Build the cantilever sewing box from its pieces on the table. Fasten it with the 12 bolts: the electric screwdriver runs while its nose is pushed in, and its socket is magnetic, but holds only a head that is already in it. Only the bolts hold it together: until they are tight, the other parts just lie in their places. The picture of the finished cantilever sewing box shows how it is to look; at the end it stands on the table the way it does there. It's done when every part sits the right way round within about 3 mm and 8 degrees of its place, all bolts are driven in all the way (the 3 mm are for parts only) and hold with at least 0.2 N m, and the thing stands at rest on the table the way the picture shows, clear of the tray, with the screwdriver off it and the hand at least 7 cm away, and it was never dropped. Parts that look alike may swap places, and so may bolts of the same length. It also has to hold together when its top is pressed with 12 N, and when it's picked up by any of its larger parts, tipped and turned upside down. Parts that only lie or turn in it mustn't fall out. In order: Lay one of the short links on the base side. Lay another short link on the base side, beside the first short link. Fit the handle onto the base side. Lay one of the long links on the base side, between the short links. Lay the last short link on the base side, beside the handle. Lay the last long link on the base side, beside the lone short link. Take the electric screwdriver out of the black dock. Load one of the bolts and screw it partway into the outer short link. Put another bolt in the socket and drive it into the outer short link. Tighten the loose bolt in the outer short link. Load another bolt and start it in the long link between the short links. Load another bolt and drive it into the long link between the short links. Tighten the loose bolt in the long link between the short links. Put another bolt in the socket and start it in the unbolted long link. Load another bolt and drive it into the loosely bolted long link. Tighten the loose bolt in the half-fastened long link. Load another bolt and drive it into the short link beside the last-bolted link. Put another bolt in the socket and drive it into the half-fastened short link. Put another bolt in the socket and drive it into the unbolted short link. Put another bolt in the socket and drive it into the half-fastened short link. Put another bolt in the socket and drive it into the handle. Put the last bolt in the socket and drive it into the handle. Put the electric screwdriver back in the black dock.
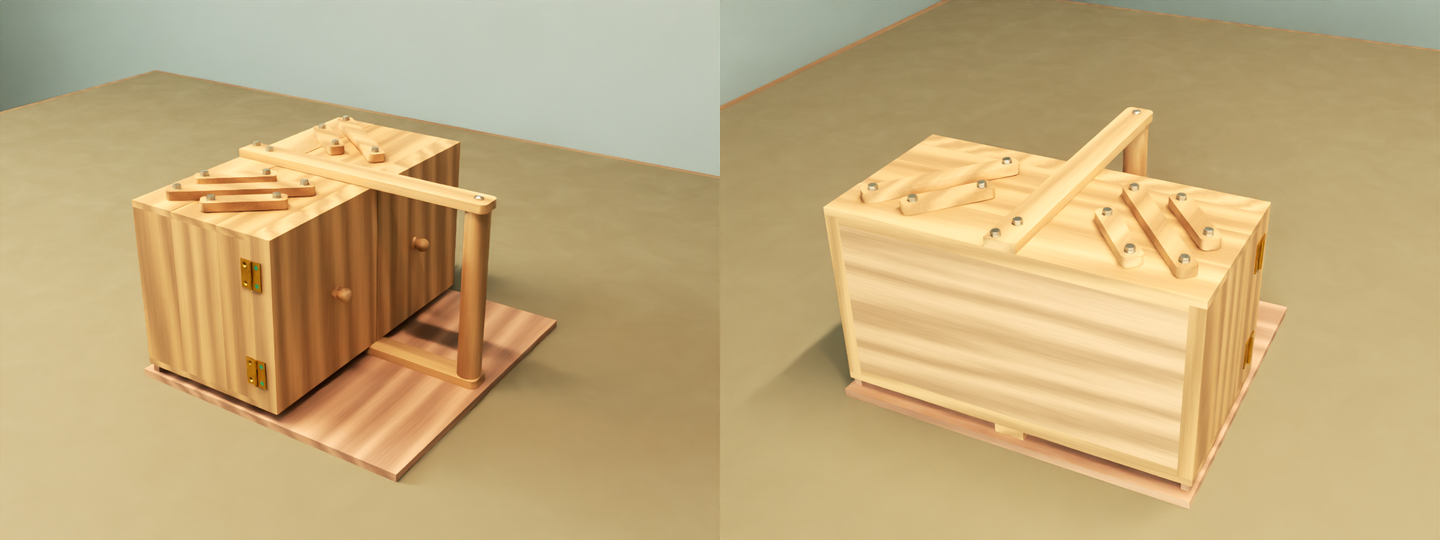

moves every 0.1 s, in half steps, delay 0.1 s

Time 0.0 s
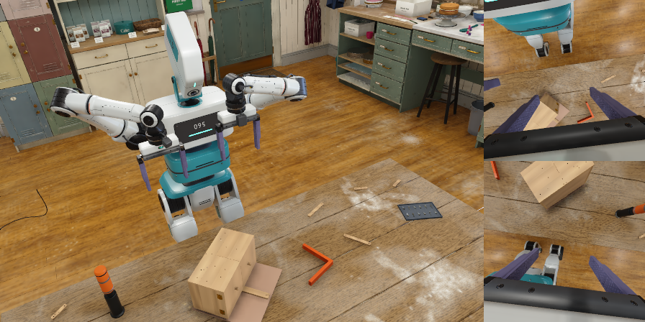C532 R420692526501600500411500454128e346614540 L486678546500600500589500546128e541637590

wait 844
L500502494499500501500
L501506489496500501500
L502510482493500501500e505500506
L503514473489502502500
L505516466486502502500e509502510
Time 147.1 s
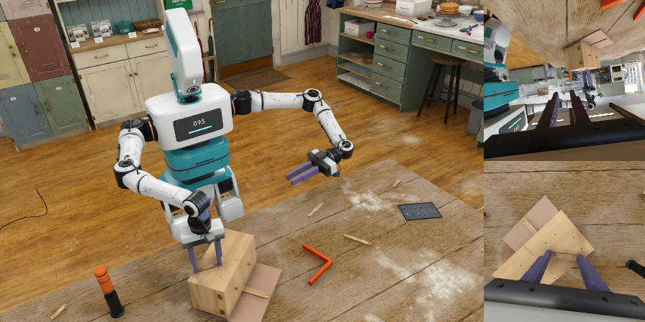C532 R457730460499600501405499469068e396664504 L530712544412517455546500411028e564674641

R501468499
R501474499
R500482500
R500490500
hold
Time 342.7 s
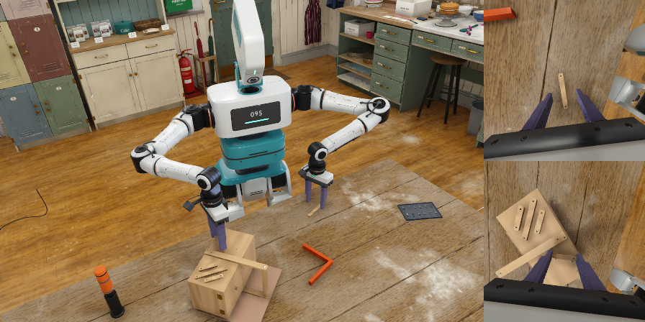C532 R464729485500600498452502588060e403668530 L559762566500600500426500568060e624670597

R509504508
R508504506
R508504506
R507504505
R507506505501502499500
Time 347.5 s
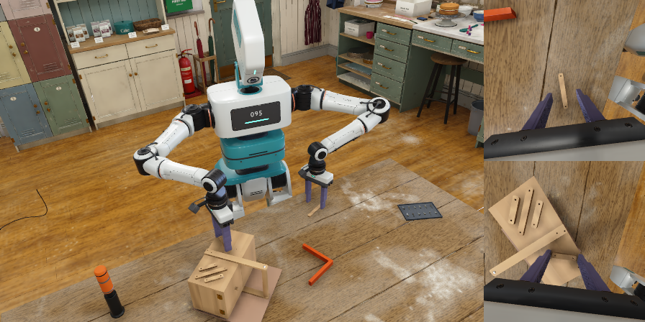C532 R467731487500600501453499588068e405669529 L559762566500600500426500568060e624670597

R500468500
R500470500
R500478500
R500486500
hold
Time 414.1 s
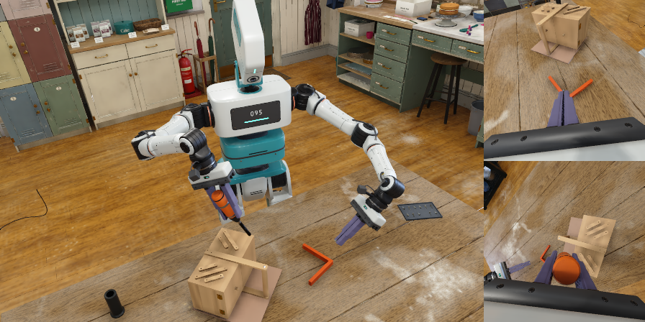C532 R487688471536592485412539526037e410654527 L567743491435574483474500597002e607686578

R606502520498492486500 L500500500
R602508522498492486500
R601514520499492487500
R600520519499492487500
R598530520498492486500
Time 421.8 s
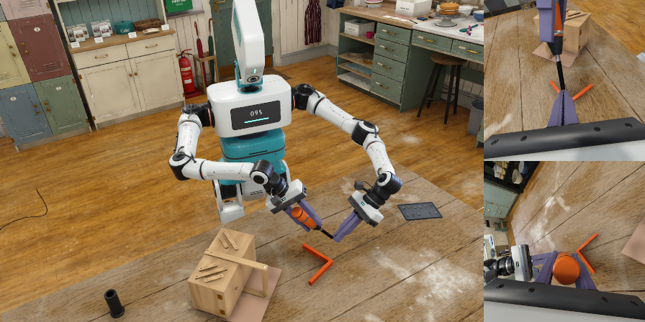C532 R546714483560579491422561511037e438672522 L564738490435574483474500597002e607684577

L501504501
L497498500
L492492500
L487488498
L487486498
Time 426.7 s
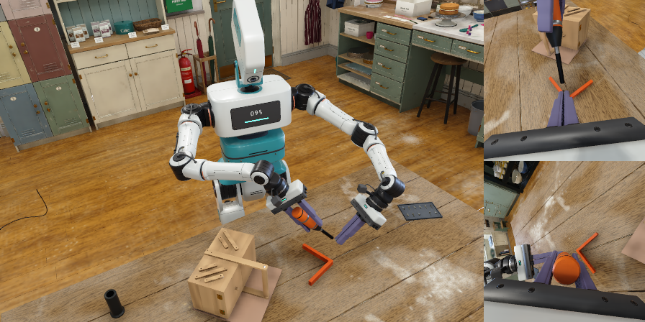C532 R546715483560579491421561511037e438672522 L567742491435574483474500597002e607686578

L503502500
hold
hold
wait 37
L497496500
L489490499
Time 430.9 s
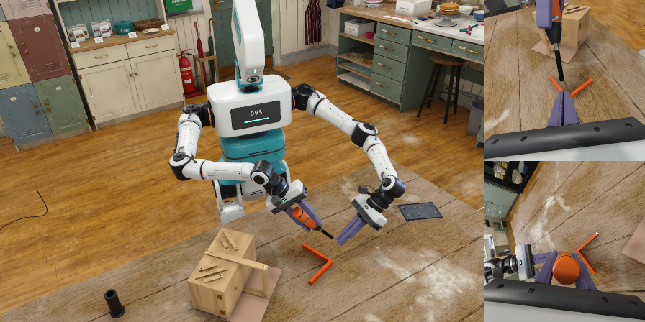C532 R546715483560579491421561511037e438672522 L567742491435574483474500597002e607686578

L485484498
L485484498
L487486498
L493488498
L494490500
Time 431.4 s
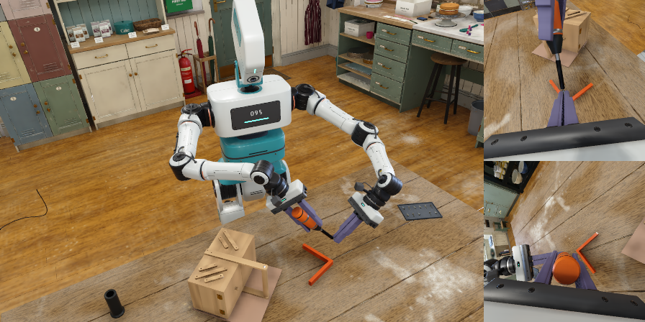C532 R546715483560579491421561511037e438672522 L564738490435574483474500597002e607685577

L494492500
L496492498
L496494498
hold
hold
hold
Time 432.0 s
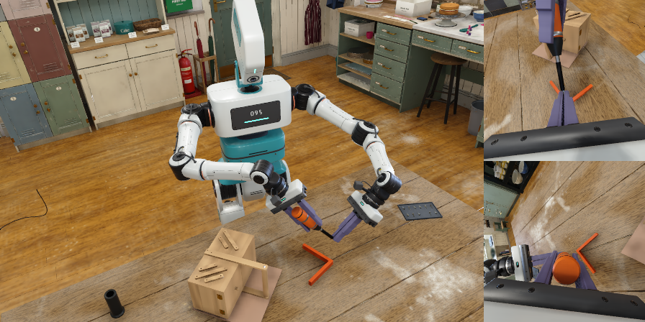C532 R545714483560579491422561511037e438672522 L563738490435574483474500597002e607684577

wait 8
L500500500
L504506499
L501504499
L496496498
L493490498
L490488498
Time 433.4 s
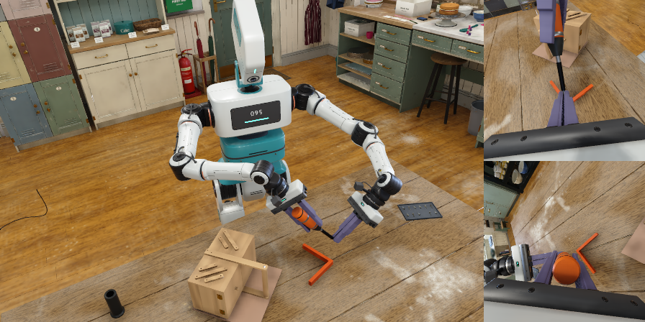C532 R546715483560579491422561511037e438672522 L563738490435574483474500597002e607684577

L489488497
L489486497
L494492500
L501500501
L501502501
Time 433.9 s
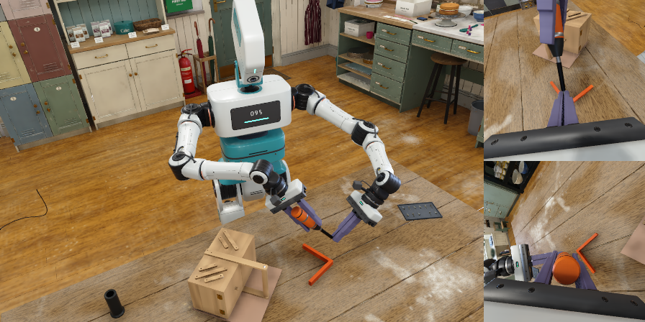C532 R545714483560579491422561511037e437672522 L563737490435574483474500597002e607684577

hold
hold
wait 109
L499500501500500500518
hold
hold
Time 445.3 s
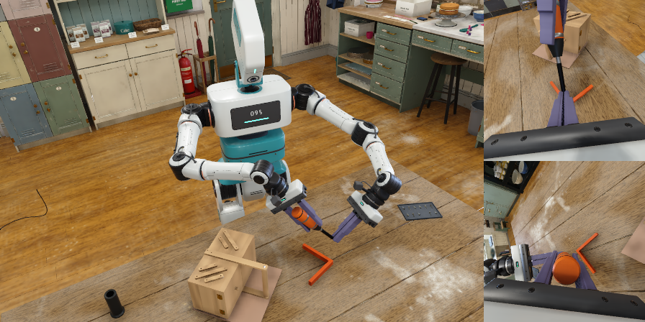C532 R546715483560579491421561511037e438672522 L563738490435574483474500597002e607684577

hold
hold
hold
L506504500
L521510505
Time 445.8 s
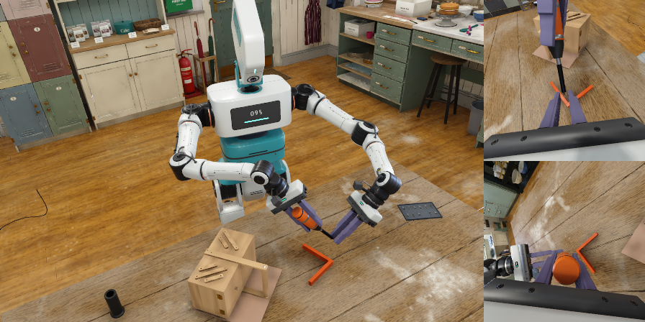C532 R546715483560579491421561511037e438672522 L563738490435574483474500597020e607684577

L538514512500498500500
L555518523506492498500
R497494500499500501500 L569518535516486494500
R489478497498500504500 L578518546522478491500
R481460493497500508500 L585518553526472487500
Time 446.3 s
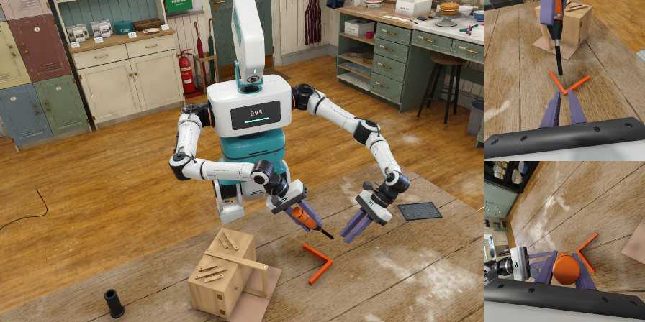C532 R545714483559580490421560511037e438671522 L577742496439577483466493594020e613684583

R472436487497500511500 L587518559528468486500
R460422482495500515500 L586512557528466486500
R446418478493500517500 L586512560528466486500
R434428473493502519500 L587512559525464486503
R423444467493502519500 L587514559524464484500
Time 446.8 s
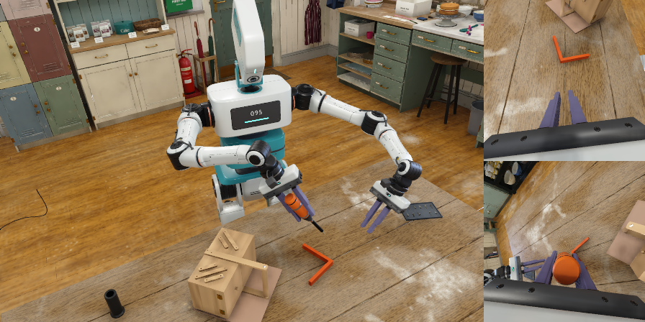C532 R534696478548586486414550508037e437657522 L601746512454588487437477574020e622680596

R414460464493500519500 L590514559522464483500
R407474462495500521500 L592512558521462484500
R403482460495500521500 L590512556519462486496
R403488460495500518500 L589512558518462484500e515480535
R403494460495502518500 L589512558517462483495
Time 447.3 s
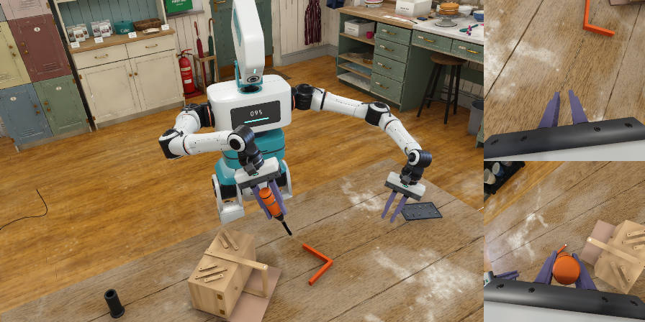C532 R510688468531593481406533506037e430650523 L626750528471595492412477541023e627675607

R403496460495502518500 L587512556514460482505
R403496458495500518500 L590514556512460481500
R403498458495500518500 L589514558512460481500
R402500459495500518500 L583514554510462481500
R402502459495500518500 L575518551507466483500
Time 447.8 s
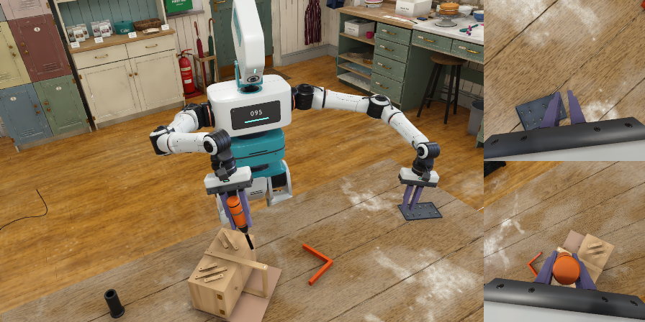C532 R483688456515596476402517505037e423647524 L650754544490599497401490502018e630673616

R403506460498500518500 L564522542506470486500
R411512464496500517500 L545532530505480490500
R424518469495500515500 L526540517502490493500
R446528478497502511500 L511534509
R470534487500502506500 L503524503
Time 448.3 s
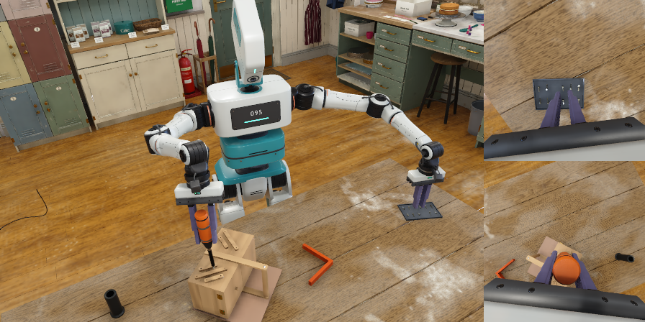C532 R459692446500596473400502505037e419649525 L663762553500600500402500482018e630675618

R488530495500500503500 L500512500
R497520500 L500504500500498500500
R500508503
hold
hold
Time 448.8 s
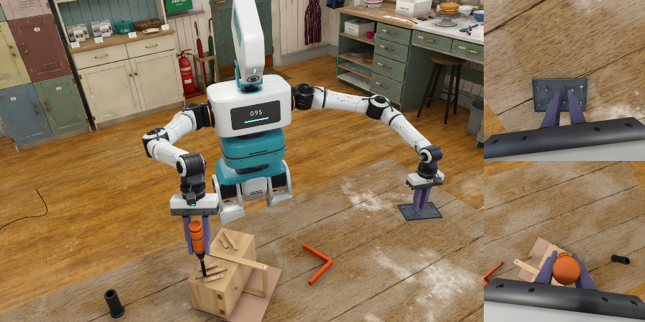C532 R456698445498596472400500505037e418651525 L663764553500600500402500481018e630676617

hold
hold
hold
hold
hold
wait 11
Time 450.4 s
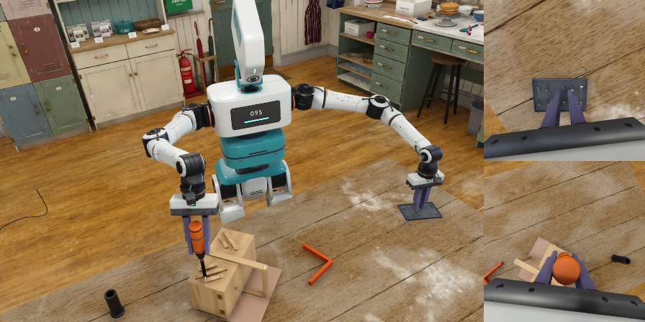C532 R456698445499596473400500505037e418651525 L663764553500600500402500481018e630676617

hold
hold
hold
hold
hold
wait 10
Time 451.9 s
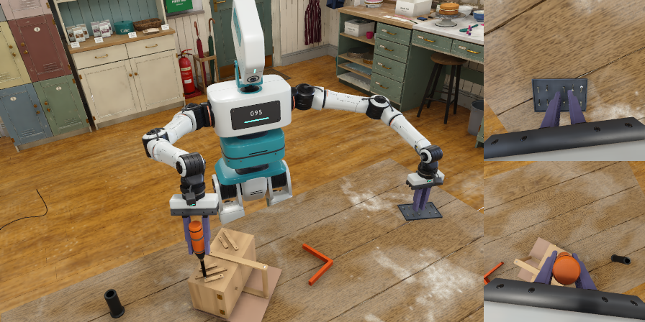C532 R456698445499596473400500505037e418651525 L663764553500600500402500481018e630676617

hold
hold
hold
hold
hold
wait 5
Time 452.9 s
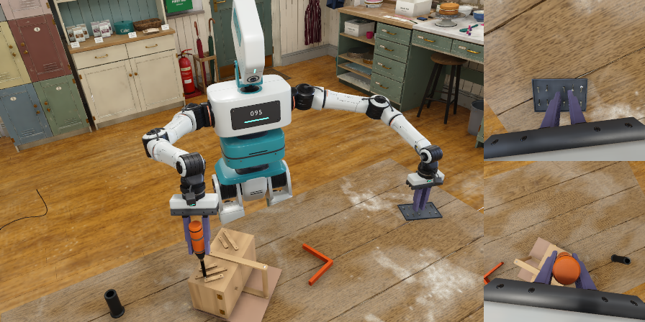C532 R456698445499596473400500505037e418651525 L663764553500600500402500481018e630676617

hold
hold
hold
hold
hold
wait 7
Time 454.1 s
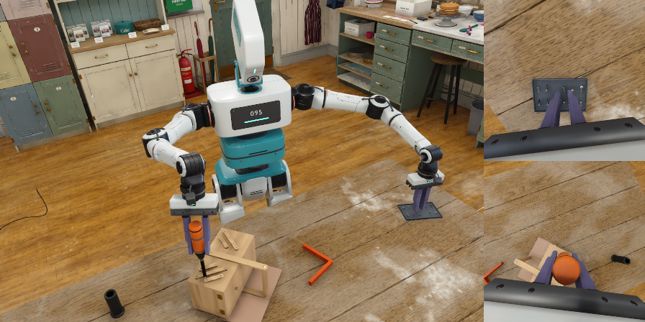C532 R456698445499596473400500505037e418651525 L663764553500600500402500481018e630676617

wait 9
R501498501
R503502503
R504506507
R502508506
R500506500
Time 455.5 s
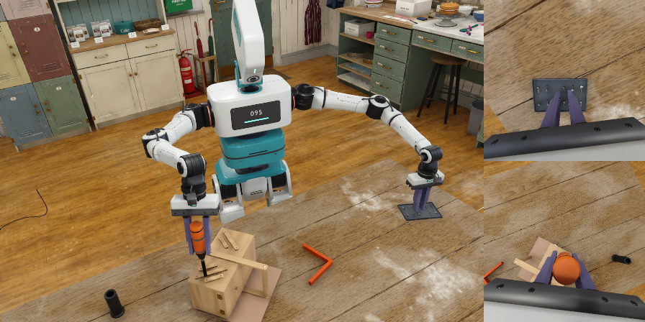C532 R457700446499596473400500505037e417652525 L663764553500600500402500481018e630676617

R501504499
hold
R501500501
R501502501
R501504501
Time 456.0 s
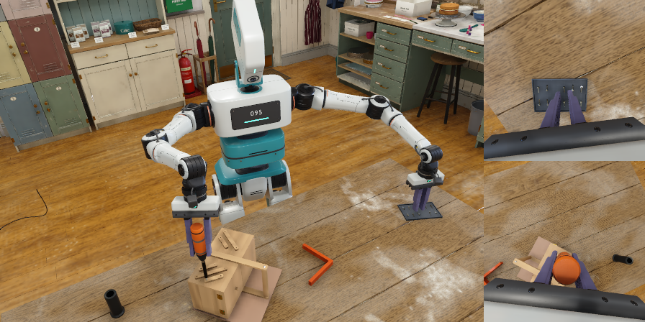C532 R457701445499596472400500505037e417652525 L663764553500600500402500481018e630676617

R501506501
L500500500
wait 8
R500502500
R499496501
hold
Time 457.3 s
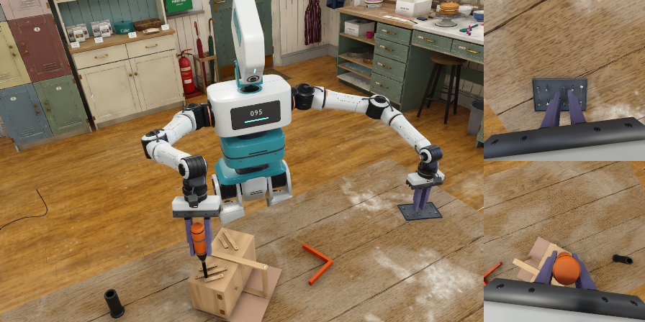C532 R457701445498596472400500505037e417652525 L663764553500600500402500481018e630676617

hold
R500498500
R501500501
hold
R500502500
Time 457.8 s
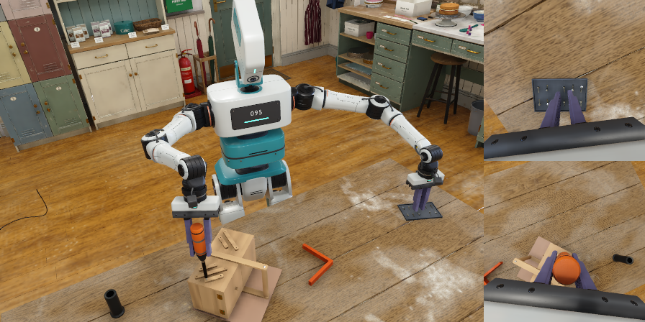C532 R457701446499596473400500505037e416653525 L663764553500600500402500481018e630676617

hold
hold
hold
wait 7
R500498503
hold
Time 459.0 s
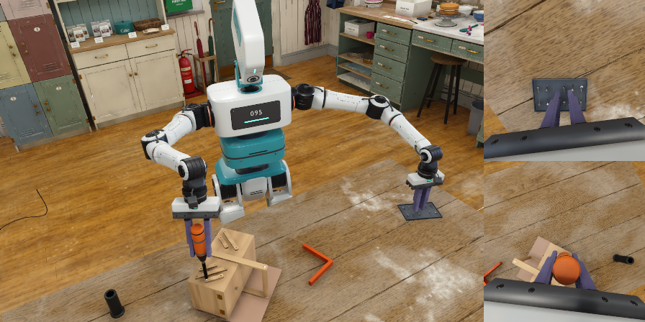C532 R457702446499596473400500505037e416653525 L663764553500600500402500481018e630676617

R499500501
hold
R500500500
hold
R500500500
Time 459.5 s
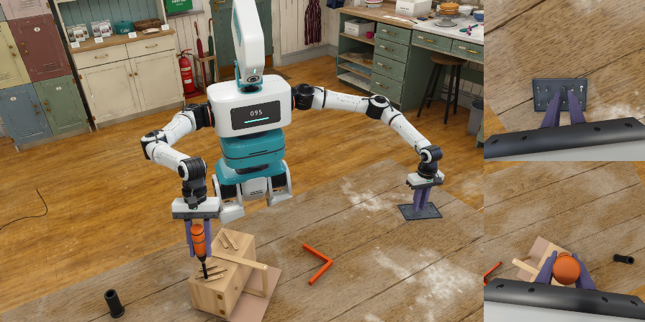C532 R457702446499596473400500505037e416653525 L663764553500600500402500481018e630676617

R500502500
hold
hold
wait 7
R500498500
R499494501
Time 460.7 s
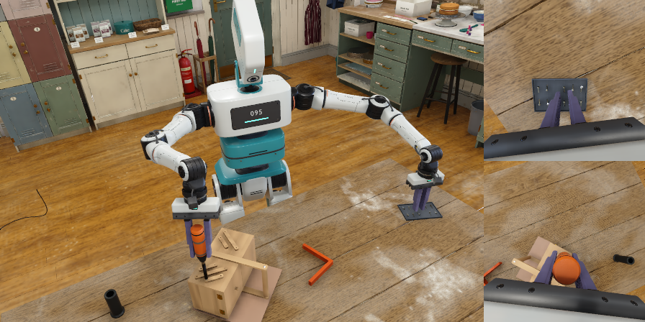C532 R457702446499596472400500505037e416653525 L663764553500600500402500481018e630676617

hold
hold
R501496501
R501498501
R500500500
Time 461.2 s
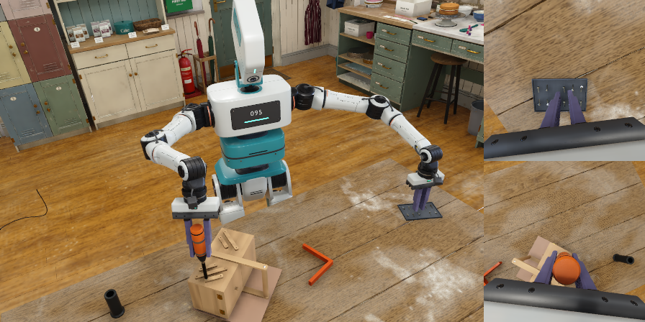C532 R457702446499596473400500505037e416653525 L663764553500600500402500481018e630676617

R500502500
R500502500
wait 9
R500498500
R501494499
hold
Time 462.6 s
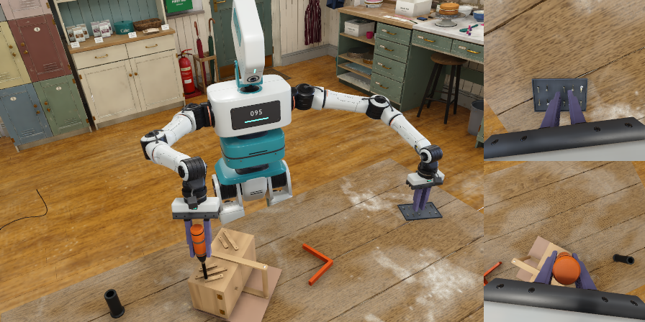C532 R457702446499596473400500505037e416653525 L663764553500600500402500481018e630676617

R501496499
R500498500
hold
R500500500
R500500500
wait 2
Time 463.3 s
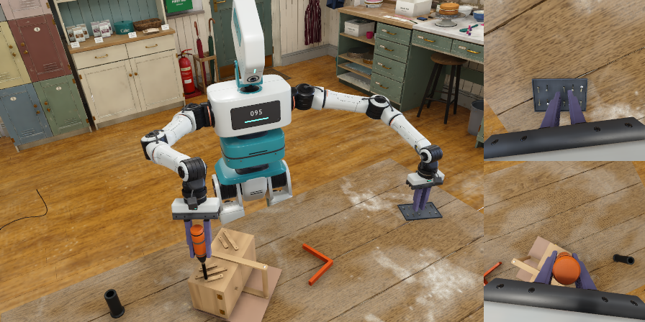C532 R457703446498596473400500505037e416653525 L663764553500600500402500481018e630676617

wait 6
R500502500
hold
R500504500
R500508500
R500510500
R500510500
hold
hold
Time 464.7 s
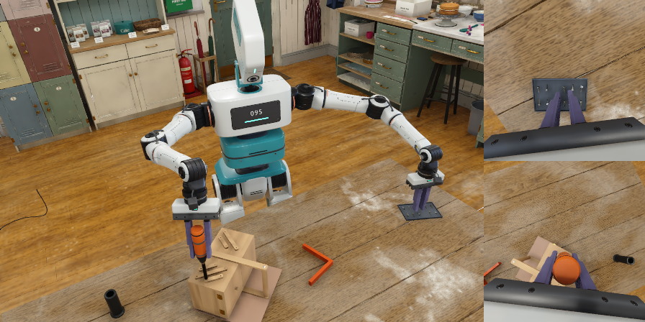C532 R457703446498596472400500505037e416654525 L663764553500600500402500481018e630676617

hold
hold
hold
hold
hold
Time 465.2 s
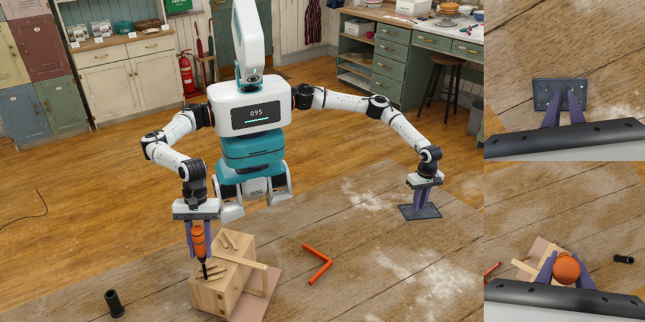C532 R457703446498596472400500505037e416654525 L663764553500600500402500481018e630676617

hold
hold
hold
hold
hold
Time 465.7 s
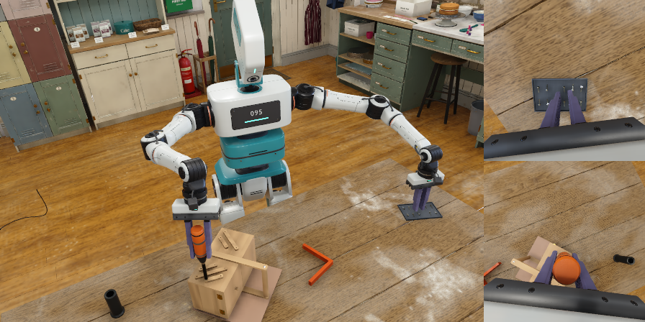C532 R457703446498596472400500505037e416654525 L663764553500600500402500481018e630676617

hold
hold
hold
hold
hold
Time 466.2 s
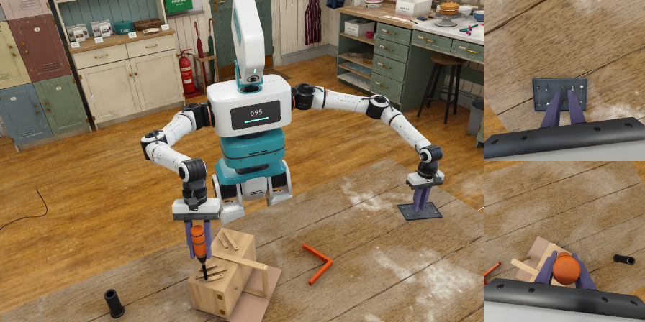C532 R457703446498596472400500505037e416654525 L663764553500600500402500481018e630676617

hold
hold
hold
hold
hold
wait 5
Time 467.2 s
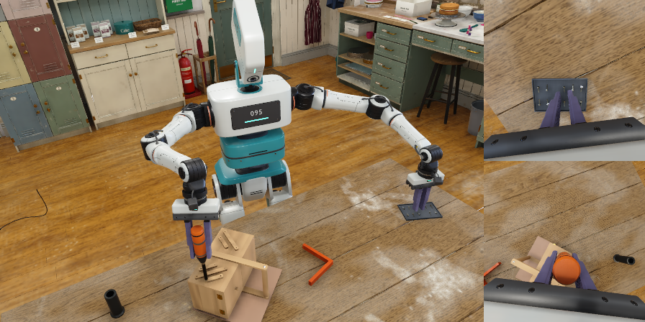C532 R457704446498596472400500505037e416654525 L663764553500600500402500481018e630676617

hold
hold
hold
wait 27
L500502500500502500492
L500506500500504500500
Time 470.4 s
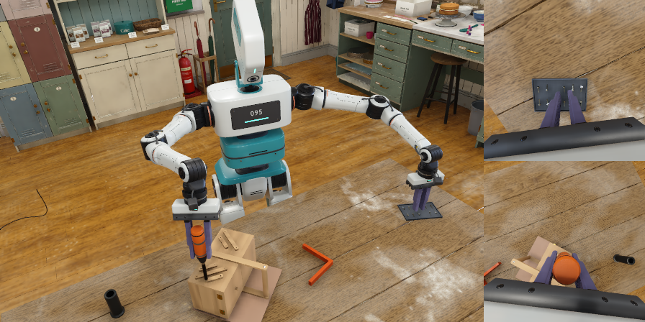C532 R457704446498596472400500505037e416654525 L663764553500600500402500482018e630676617

L500510497500506500500
L500510497500506500500
L500510497500506500500
L500512497500506500500
L500512497
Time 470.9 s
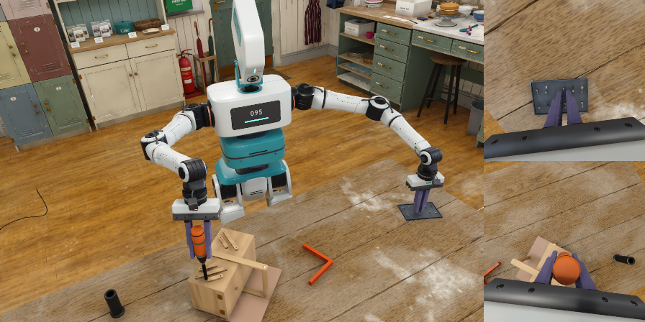C532 R457704446498596472400500505037e416654525 L663767552500600500401500487010e629677616

L500510500
L500508500
L499508499
L499508499
L500508500
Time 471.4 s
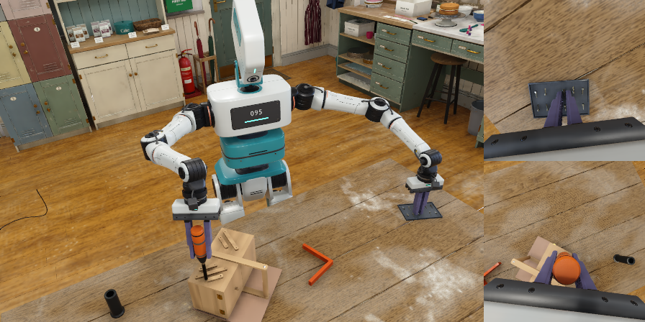C532 R457703446499596472400500505037e416654525 L663769552500600500401500488010e629678615

hold
R501498499 L500502500
hold
hold
hold
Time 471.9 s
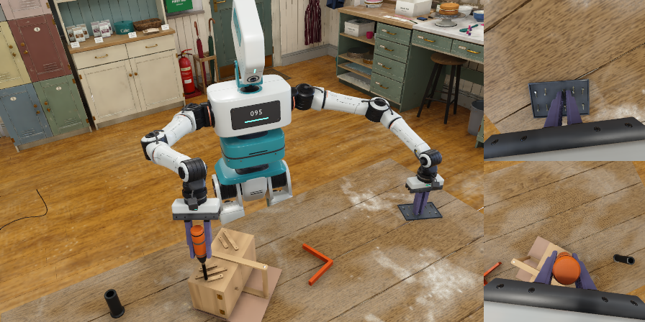C532 R457703446498596472400500505037e416654525 L663769552500600500401500488010e629678615

R500502500
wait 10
L500502500500500500490
hold
hold
hold
hold
hold
hold
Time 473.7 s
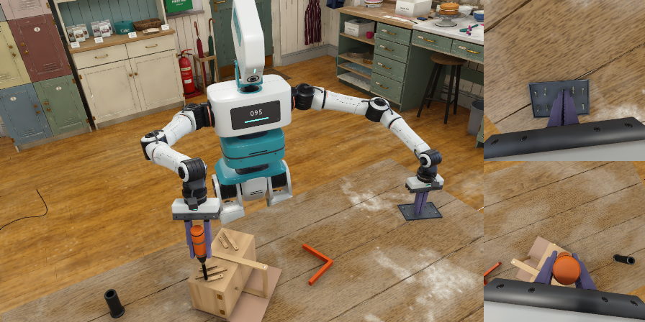C532 R457703446499596472400500505037e416654525 L663769552500600500401500488001e629678615

hold
hold
hold
hold
hold
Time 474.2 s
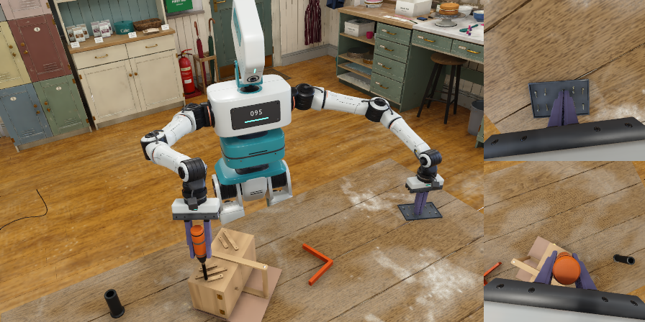C532 R457703446499596472400500505037e416654525 L663769552500600500401500488001e629678615

hold
hold
hold
hold
hold
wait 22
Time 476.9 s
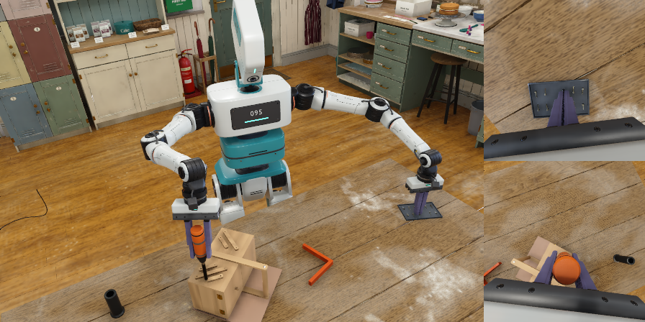C532 R457703446499596472400500505037e416654525 L663769552500600500401500488002e629678615

hold
hold
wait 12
R500496500 L500492500
R500486500 L499474499
R500472500 L486458494499504501500
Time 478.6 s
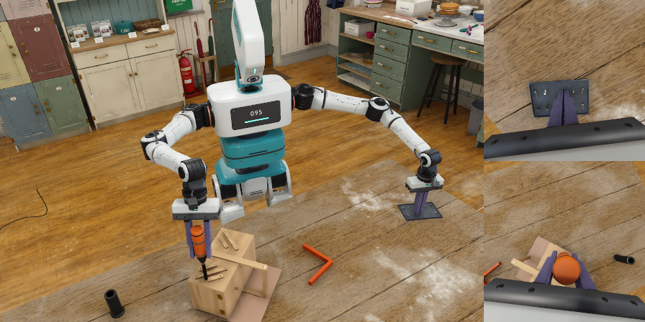C532 R457703446498596473400500505037e416653525 L663767552500600500401500488002e629677616

R501460501 L458456483496512504500
R507456505499500499500 L432464475494518505500
R519448510502500496500 L414474467492524509500
R540446518506500492500 L406480463491526511500
R568456531511500485500 L402484462491528511500
